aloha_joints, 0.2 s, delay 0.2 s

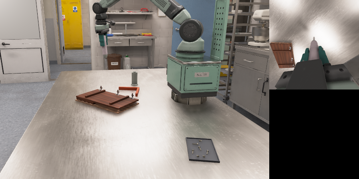R joints 30 43 -9 76 1 63 -6, 455 -377 279, -8 -6 -100, -51 -85 9, 32. Camera 513 1210 443, -16 -94 -29, -99 16 0
[0.519, 0.751, -0.165, 1.321, 0.021, 1.102, -0.110, 0.34]

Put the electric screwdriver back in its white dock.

[0.625, 0.552, -0.176, 1.679, 0.058, 0.923, -0.199, 0.00]
